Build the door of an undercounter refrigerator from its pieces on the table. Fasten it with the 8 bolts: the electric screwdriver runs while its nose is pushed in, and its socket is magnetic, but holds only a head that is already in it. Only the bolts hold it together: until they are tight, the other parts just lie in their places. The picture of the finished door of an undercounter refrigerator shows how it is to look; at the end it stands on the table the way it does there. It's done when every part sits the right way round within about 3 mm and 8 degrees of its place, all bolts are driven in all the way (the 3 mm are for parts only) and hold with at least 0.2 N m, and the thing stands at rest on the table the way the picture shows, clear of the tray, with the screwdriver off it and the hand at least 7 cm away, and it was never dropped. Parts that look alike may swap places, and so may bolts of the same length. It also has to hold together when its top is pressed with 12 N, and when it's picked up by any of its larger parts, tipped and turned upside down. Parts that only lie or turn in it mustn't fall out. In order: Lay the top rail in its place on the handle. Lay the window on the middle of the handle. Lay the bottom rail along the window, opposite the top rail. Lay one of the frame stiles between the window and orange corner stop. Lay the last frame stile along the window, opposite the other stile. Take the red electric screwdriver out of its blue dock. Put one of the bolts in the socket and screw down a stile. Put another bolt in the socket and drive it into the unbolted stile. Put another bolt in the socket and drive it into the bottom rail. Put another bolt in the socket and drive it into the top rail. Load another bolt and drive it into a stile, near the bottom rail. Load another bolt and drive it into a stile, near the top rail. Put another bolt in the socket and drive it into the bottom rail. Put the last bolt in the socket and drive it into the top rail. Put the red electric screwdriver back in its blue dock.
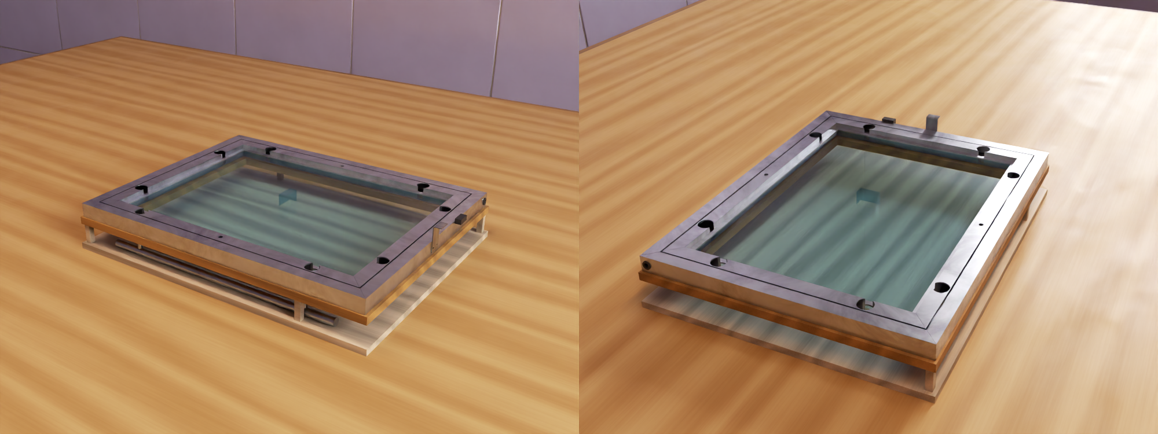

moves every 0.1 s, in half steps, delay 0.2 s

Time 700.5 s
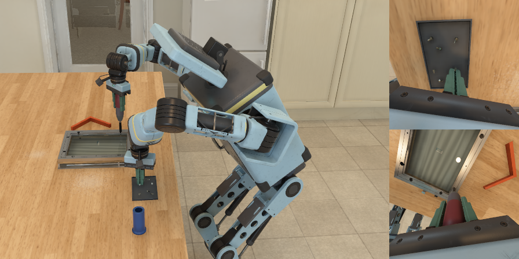C529 R427724693499600500427499569034e462680761 L458763610500600500401500512002e489661558

hold
hold
hold
hold
hold
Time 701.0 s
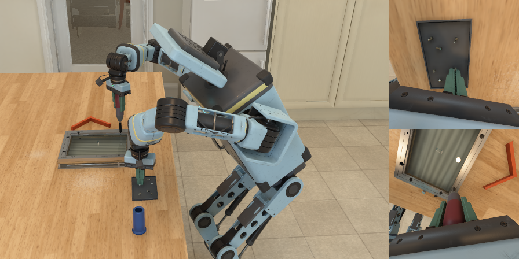C529 R427724693499600500427499569034e462680761 L458763610500600500401500512002e489661558

hold
hold
hold
hold
hold
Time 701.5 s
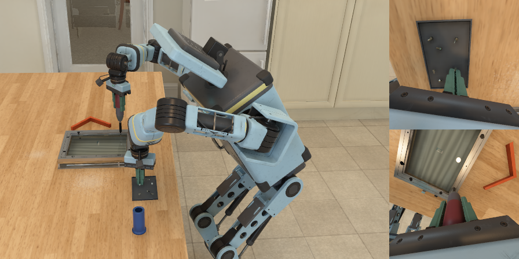C529 R427724693499600500427499568034e462680761 L458763610500600500401500512002e489661558

hold
hold
hold
hold
hold
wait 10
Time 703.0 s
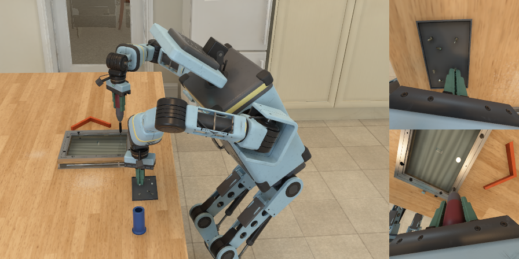C529 R427724693499600500427499569034e462680761 L458763610500600500401500512002e489661558

hold
hold
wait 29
R500504500 L498500499
R500502500 L498496499
R500496500 L497488500
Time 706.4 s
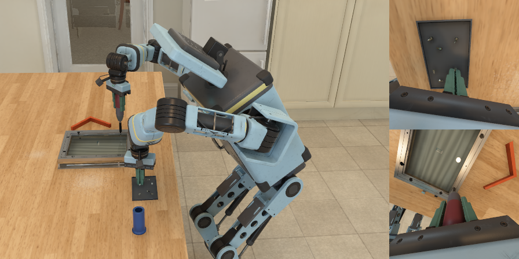C529 R427724693499600500427499569034e462680761 L458763610500600500401500512002e489661558

R500486500 L499478502
R500474500 L498470503502506501500
R500456497 L495464504505516504500
R500450487498500499500 L489464504508530506500
R501450473496500499500 L484464505513542510500
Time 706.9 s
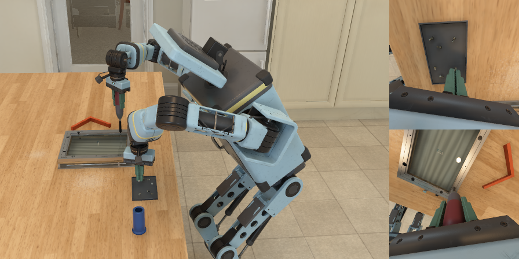C529 R427720693499600500427500569034e462679761 L457758611499600501401499516002e491658557

R500454454494500498500 L479470507517556514500
R499460439491500495500 L474476510519568518500
R499464423489500494500e466470456 L471482511520574523500
R499470410486500495500 L469482511519578530500
R499472400484500495500 L469484511517578533500
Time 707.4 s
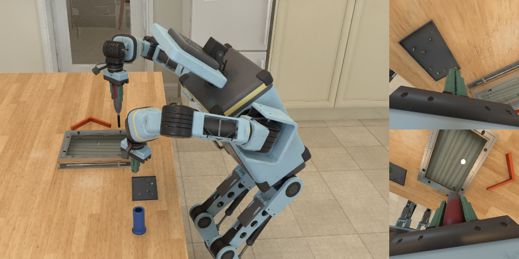C529 R426708682502600494428506569034e456674754 L452749613492598518422483560002e494660547

R499476398483500492500e464478439 L471486511515576537500
R497476399483500492500 L470484512514574541500
R496480401484500495500 L470484512513574545500
R498486405484500495500 L473486512510572549500
R501494414486500495500 L473488512511568551500
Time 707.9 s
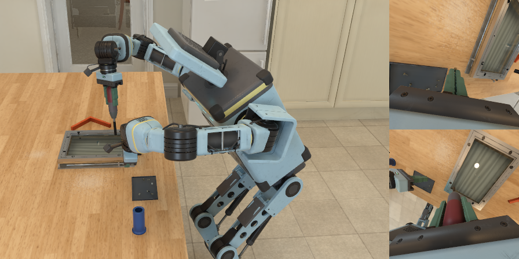C529 R426701655508598480428520567034e446668738 L444745616481589542490456589002e497671535

R501502427488500496500e484496455 L473490512508566555500e513554477
R501510443490500497500 L471492511507564559500
R501514463 L474490510505558562500
R500514480 L474490508505554562500
R500512490498500499500 L478492508504546554500
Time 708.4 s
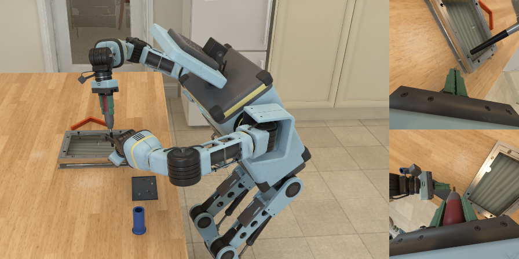C529 R426702635512594469429530564034e440667725 L436742619473573563564464568002e501687528

R501508496 L482496506503536545500
R500504497 L486496505501526534500
L492498501500516523500
L497496500500508513500
hold
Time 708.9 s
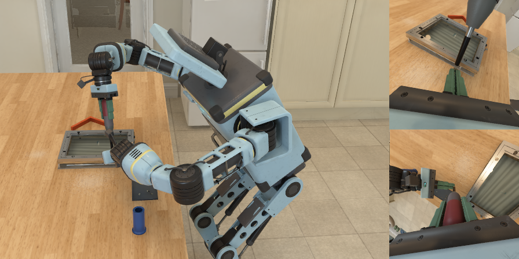C529 R426704632513594469429531564034e439668722 L431740621470559575592497540002e503702526

R502498501
hold
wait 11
R500502497
R501504496
R501504496
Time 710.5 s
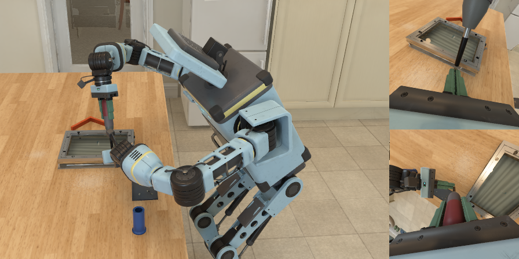C529 R426705632513594469429531564034e439668722 L431740621469557576593500538002e504703526

R501504498
hold
R500502500499498502500
R501500498497480508500
R503500500495460514500
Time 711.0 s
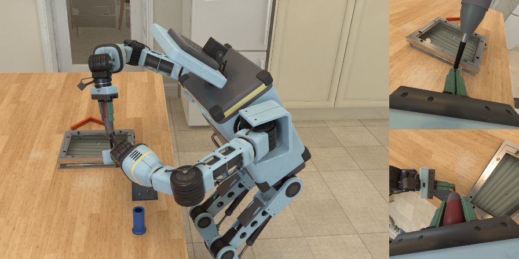C529 R426706631513594469429531564034e439669722 L431740621469557576593500538002e504703526

R503500500492450517500
R500500500492450517500
R500500500492450517500e500504500
R500500500492448517500 Le499496502
R503498500492448517500
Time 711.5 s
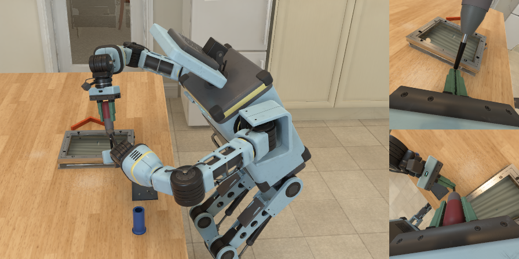C529 R426706631513594468407523530034e438671722 L431740621469558576593500538002e504703526

R502498501491448518500
R502504501492448517500
R500500500492448517500
R501500498494448518500
R501500498494450518500 L500500500
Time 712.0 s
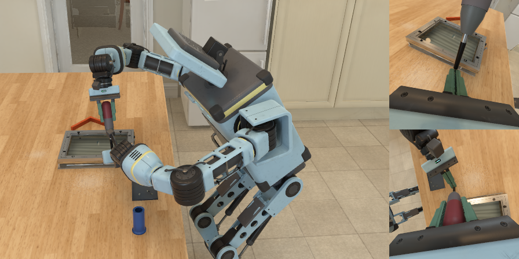C529 R427706632513594468402507480034e438672722 L431740621469558576593500538002e504703526

R500498500492450517500
R502498501492448517500
R502498501492448517500
R502498501492450517500
R500498500494468511500
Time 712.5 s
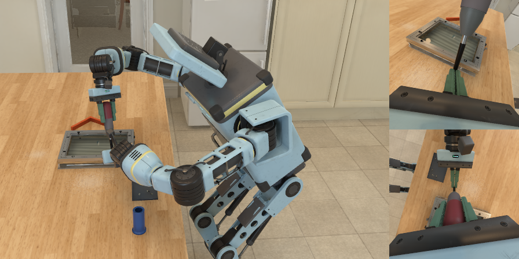C529 R427707632513594468423489437034e437675721 L431740621469557576593500538002e504703526

R500498500498488503500
hold
hold
hold
hold
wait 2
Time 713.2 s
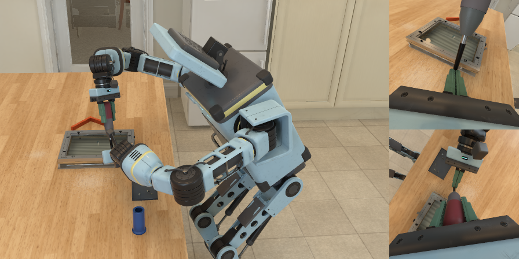C529 R427707632514594468438483423034e437677721 L431740621469557576593500538001e504703526

hold
hold
hold
hold
hold
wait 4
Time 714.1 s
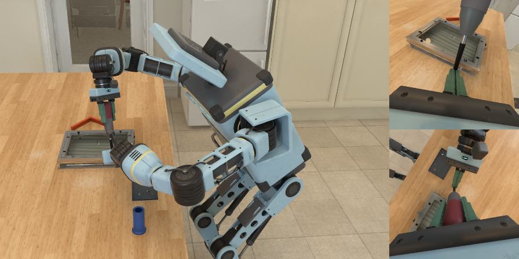C529 R427707632514594468438483423034e437677721 L431740621469557576593500538001e504703526

hold
hold
hold
hold
hold
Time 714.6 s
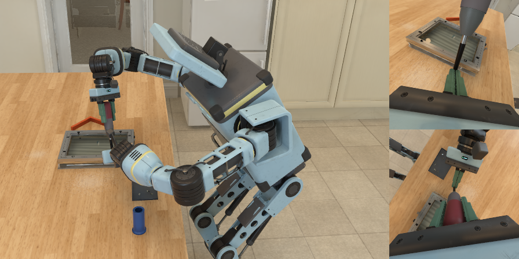C529 R427707632514594468438483423034e437677721 L431740621469557576593500538001e504703526

hold
hold
hold
hold
hold
